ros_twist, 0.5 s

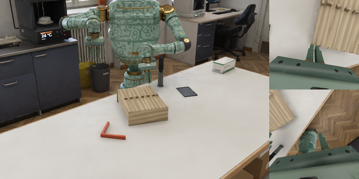R 473 -251 292, 0 0 -100, 0 -100 0, 32. L 476 89 118, 37 9 -92, 25 -97 0, 6. Base. Camera 2195 -17 834, -91 1 -41, 1 100 0

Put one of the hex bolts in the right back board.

right_twist: {linear: {x: 0.000, y: 0.000, z: 0.000}, angular: {x: 0.00, y: 0.00, z: 0.00}}
right_gripper: {position: 0.032}
left_twist: {linear: {x: 0.004, y: 0.001, z: -0.009}, angular: {x: 0.10, y: 0.06, z: 0.00}}
left_gripper: {position: 0.000}
cmd_vel: {linear: {x: 0.000, y: 0.000}, angular: {z: 0.000}}
